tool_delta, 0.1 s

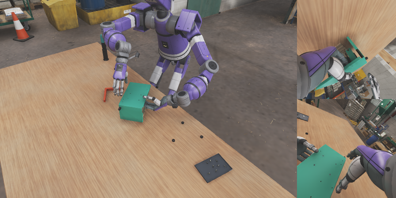R -146 669 885, 1 100 0, -20 0 -98, 96, tips 15 -12 123, 21 106 124, 4 106 125, -13 107 122. L -29 726 843, -92 -31 23, 31 -95 -5, 24, tips 15 -27 124, 21 -66 125, 4 -66 125, -13 -67 122. Base. Camera 845, 0 65 76, 100 0 0

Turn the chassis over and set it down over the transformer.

R500500500500500500500t500500500i500500500m500500500r500500500 L499501501501503499499t500500501i500500500m500500500r500500500 B500500500
